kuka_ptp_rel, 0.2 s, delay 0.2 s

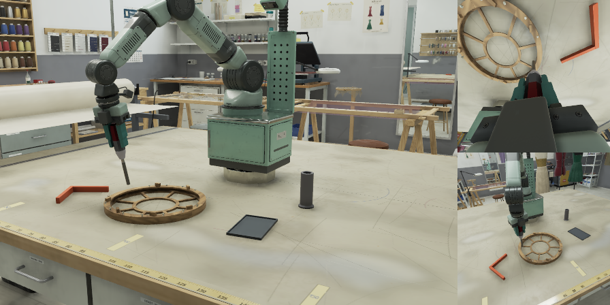R joints 19 45 -1 90 -2 57 -30, 465 -206 191, -21 2 -98, 20 -98 -7, 32. Camera 1460 827 465, -83 -52 -22, -53 85 0

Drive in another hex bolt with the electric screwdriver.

PTP_REL {A1 0.17, A2 0.56, A3 0.44, A4 -0.35, A5 0.46, A6 -4.29, A7 -0.11}
GRIP(0.0)
